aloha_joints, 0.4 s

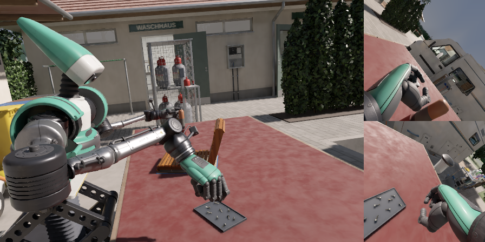R joints 90 79 -81 126 49 -88 90, 489 -339 110, 1 0 -100, 75 -66 1, 5, tips 18 33 107, 18 62 108, 6 43 74, -10 40 66, -21 39 59. L joints 6 55 29 67 137 -44 4, 544 613 184, 70 -71 0, -71 -70 0, 5, tips 18 -32 107, 18 -62 108, 6 -43 74, -10 -40 66, -21 -39 60. Torso joints 177. Base. Camera 361 -936 481, 11 97 -22, 99 -14 -9
[0.099, 0.962, 0.511, 1.171, 2.390, -0.761, 0.078, 0.05, 0.018, -0.032, 0.107, 0.018, -0.062, 0.108, 0.006, -0.043, 0.074, -0.010, -0.040, 0.066, -0.021, -0.039, 0.060, 1.565, 1.377, -1.418, 2.203, 0.848, -1.532, 1.572, 0.05, 0.018, 0.033, 0.107, 0.018, 0.062, 0.108, 0.006, 0.043, 0.074, -0.010, 0.040, 0.066, -0.021, 0.039, 0.059, 0.177, 0.000, 0.000, 0.000]

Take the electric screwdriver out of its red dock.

[0.084, 0.956, 0.514, 1.200, 2.384, -0.744, 0.088, 0.06, 0.018, -0.032, 0.107, 0.018, -0.062, 0.108, 0.006, -0.043, 0.074, -0.010, -0.040, 0.066, -0.021, -0.039, 0.060, 1.565, 1.377, -1.418, 2.203, 0.848, -1.532, 1.572, 0.05, 0.018, 0.033, 0.107, 0.018, 0.062, 0.108, 0.006, 0.043, 0.074, -0.010, 0.040, 0.066, -0.022, 0.039, 0.059, 0.177, 0.000, 0.000, 0.000]
